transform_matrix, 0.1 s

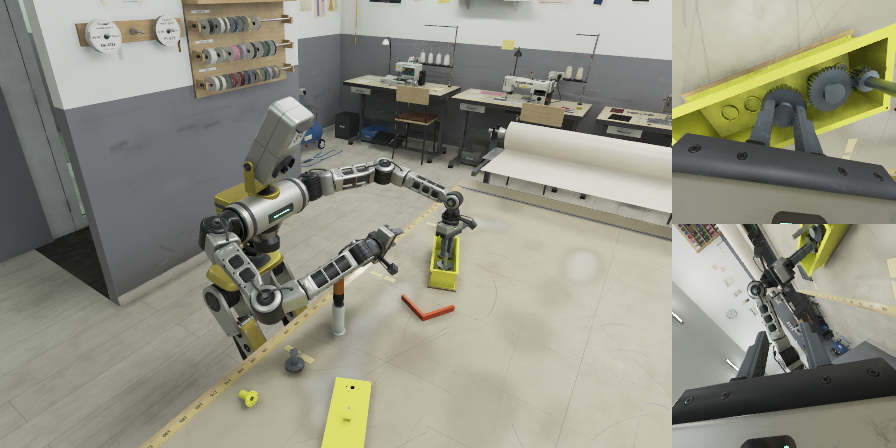R 450 159 277, 0 98 -20, -34 -19 -92, 40. L 507 483 81, 5 -13 -99, -18 -98 12, 24. Base. Camera 1002 -935 982, -51 71 -48, 81 59 1
right matrix: 0.939 -0.344 -0.003 0.450 -0.068 -0.193 0.979 0.159 -0.338 -0.919 -0.205 0.277; gripper: 0.040
left matrix: 0.981 -0.185 0.052 0.507 -0.177 -0.975 -0.134 0.483 0.075 0.123 -0.990 0.081; gripper: 0.024
base: 0.000 0.000 0.000

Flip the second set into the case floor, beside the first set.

right matrix: 0.939 -0.344 -0.001 0.450 -0.069 -0.192 0.979 0.159 -0.337 -0.919 -0.203 0.278
left matrix: 0.983 -0.183 0.033 0.508 -0.179 -0.979 -0.095 0.480 0.050 0.087 -0.995 0.081; gripper: 0.000
